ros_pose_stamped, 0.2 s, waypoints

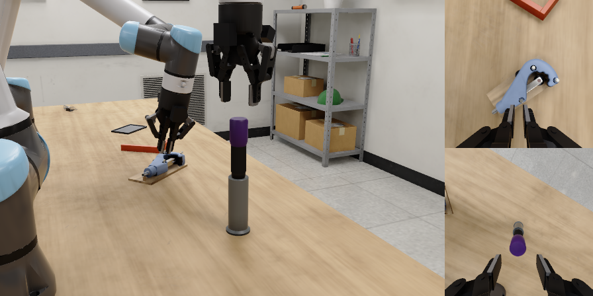R 474 -358 1034, -1 0 -100, 49 -87 0, 55. L 430 -4 849, -17 18 -97, 99 5 -16, 13. Camera 148 -1066 1163, 37 89 -29, 92 -38 0
right_pose: {position: {x: 0.4741, y: -0.3585, z: 1.0344}, orientation: {x: 0.968, y: 0.251, z: -0.004, w: 0.001}}
right_gripper: {position: 0.0551}
left_pose: {position: {x: 0.4300, y: -0.0044, z: 0.8491}, orientation: {x: -0.687, y: -0.715, z: -0.006, w: 0.125}}
left_gripper: {position: 0.0130}

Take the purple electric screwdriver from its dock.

right_pose: {position: {x: 0.4745, y: -0.3575, z: 1.0224}, orientation: {x: 0.966, y: 0.259, z: -0.002, w: 0.001}}
right_gripper: {position: 0.0554}
left_pose: {position: {x: 0.4260, y: -0.0055, z: 0.8522}, orientation: {x: -0.732, y: -0.674, z: -0.045, w: 0.095}}
